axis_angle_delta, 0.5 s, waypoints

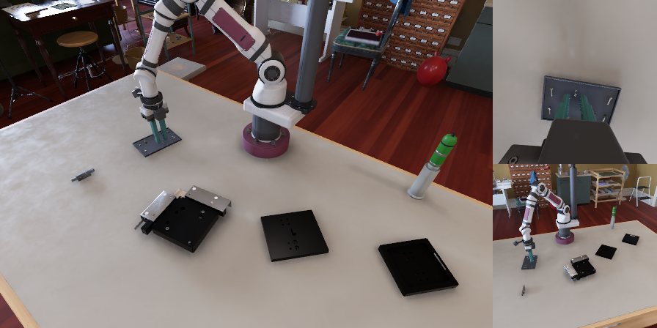R 228 -299 23, 0 0 -100, 99 -11 0, 18. Camera 693 424 652, -59 -43 -68, -60 80 1

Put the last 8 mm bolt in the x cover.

position: 0.0 0.0 -0.8; rotation: -0.47 0.00 0.88 0.2; gripper: 1.2
